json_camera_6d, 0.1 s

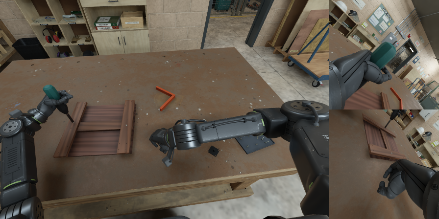R -20 150 573, 1 66 75, -77 -48 43, 4, tips 15 28 91, 15 52 92, 5 36 62, -8 34 55, -18 33 50. L -376 -60 588, 93 -30 21, 37 78 -51, 0, tips 14 -25 105, 17 -31 98, 5 -36 69, -8 -32 66, -20 -31 65. Base. Camera 594, 0 -66 -76
{"right": {"position": [-0.020, 0.150, 0.573], "rotation": [-0.641, 0.578, -0.505, -0.767, -0.475, 0.431], "gripper": 0.004, "thumb": [0.015, 0.028, 0.091], "index": [0.015, 0.052, 0.092], "middle": [0.005, 0.036, 0.062], "ring": [-0.008, 0.034, 0.055], "little": [-0.018, 0.033, 0.050]}, "left": {"position": [-0.376, -0.060, 0.588], "rotation": [0.011, -0.549, -0.836, 0.367, 0.780, -0.507], "gripper": 0.000, "thumb": [0.014, -0.025, 0.105], "index": [0.017, -0.031, 0.098], "middle": [0.005, -0.036, 0.069], "ring": [-0.008, -0.032, 0.066], "little": [-0.020, -0.031, 0.065]}, "base": [0.000, 0.000, 0.000]}

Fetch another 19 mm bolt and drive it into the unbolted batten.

{"right": {"position": [-0.021, 0.150, 0.573], "rotation": [-0.641, 0.577, -0.506, -0.767, -0.475, 0.431], "gripper": 0.004, "thumb": [0.015, 0.028, 0.090], "index": [0.015, 0.052, 0.092], "middle": [0.005, 0.036, 0.062], "ring": [-0.008, 0.034, 0.056], "little": [-0.018, 0.033, 0.050]}, "left": {"position": [-0.376, -0.057, 0.591], "rotation": [-0.002, -0.552, -0.834, 0.370, 0.774, -0.514], "gripper": 0.000, "thumb": [0.017, -0.046, 0.099], "index": [0.019, -0.016, 0.088], "middle": [0.005, -0.037, 0.062], "ring": [-0.009, -0.034, 0.055], "little": [-0.018, -0.033, 0.050]}, "base": [0.000, 0.000, 0.000]}
